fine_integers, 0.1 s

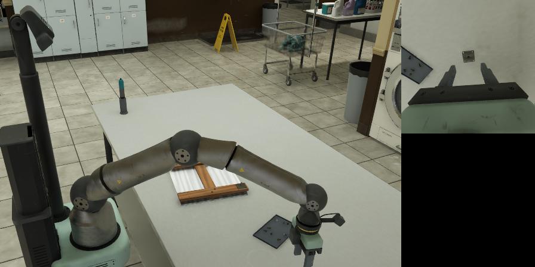R 574 -400 74, 0 0 -100, -25 -97 0, 60. Base. Camera -37 -1059 919, 35 82 -45, 92 -39 0
57396,-40009,7378,-31161,3880,-33,5964,0,0,0

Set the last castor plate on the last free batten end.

57503,-40306,6678,-31160,3881,-32,5964,0,-1,0
